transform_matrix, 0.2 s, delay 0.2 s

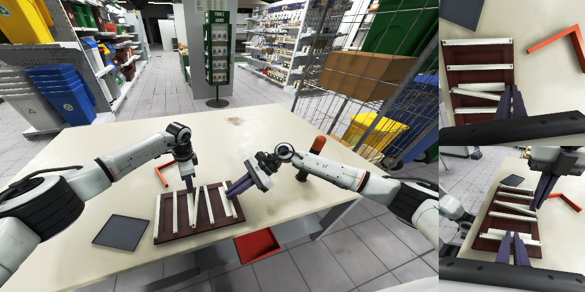R 466 -154 38, 2 75 -66, 100 -3 0, 8. L 550 -9 35, 0 -1 -100, 100 9 0, 6. Base. Head -16 38. Camera 153 -24 540, 76 -22 -61, -27 -96 0
right matrix: 0.017 1.000 0.022 0.466 0.664 -0.028 0.747 -0.154 0.747 0.002 -0.665 0.038; gripper: 0.008
left matrix: -0.086 0.996 0.001 0.550 0.996 0.086 -0.006 -0.009 -0.006 0.000 -1.000 0.035; gripper: 0.006
base: 0.000 0.000 0.000
head: -0.278 0.662

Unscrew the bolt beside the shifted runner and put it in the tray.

right matrix: 0.019 1.000 0.019 0.465 0.669 -0.027 0.742 -0.154 0.743 -0.002 -0.670 0.035; gripper: 0.009
left matrix: -0.086 0.996 0.003 0.551 0.996 0.086 -0.003 -0.008 -0.003 0.002 -1.000 0.036; gripper: 0.000
